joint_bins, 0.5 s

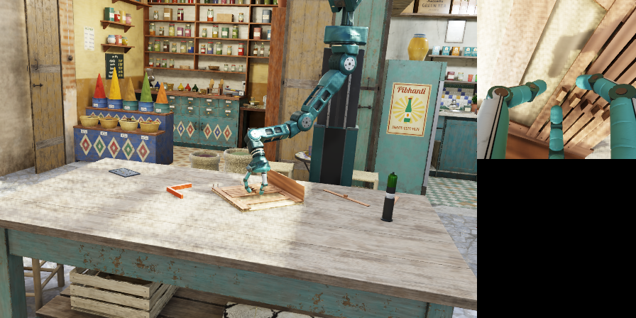R joints 52 30 51 39 -87 83, 406 -311 38, -2 2 -100, -75 -66 0, 46, tips 0 -25 152, 34 20 153, -26 15 153. Torso joints 745. Base. Camera 2164 10 605, -95 -23 -23, -24 97 5

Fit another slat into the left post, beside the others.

128 126 141 128 119 135 61 128 128 128 118 122 127 129 128 128 128 128 128 128
